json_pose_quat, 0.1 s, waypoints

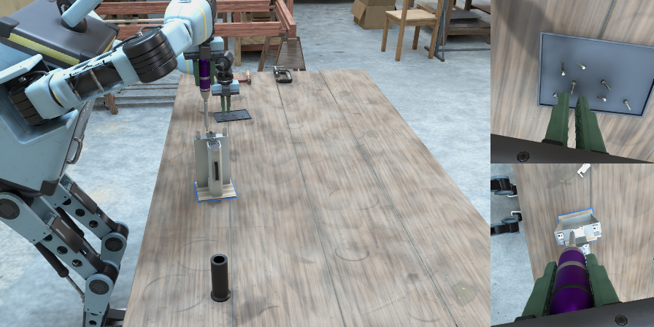R 464 -35 354, -1 0 -100, 99 17 -1, 32. L 519 485 42, 0 -1 -100, 100 10 0, 9. Base. Camera 533 -1383 831, 3 87 -49, 100 -4 -1
{"right": {"position": [0.464, -0.035, 0.354], "rotation": [0.004, -0.644, -0.765, 0.001], "gripper": 0.032}, "left": {"position": [0.519, 0.485, 0.042], "rotation": [0.004, 0.672, 0.741, -0.003], "gripper": 0.009}, "base": [0.000, 0.000, 0.000]}

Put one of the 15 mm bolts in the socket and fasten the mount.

{"right": {"position": [0.464, -0.035, 0.356], "rotation": [0.004, -0.645, -0.765, -0.002], "gripper": 0.000}, "left": {"position": [0.519, 0.484, 0.040], "rotation": [0.004, 0.673, 0.739, 0.000], "gripper": 0.010}}
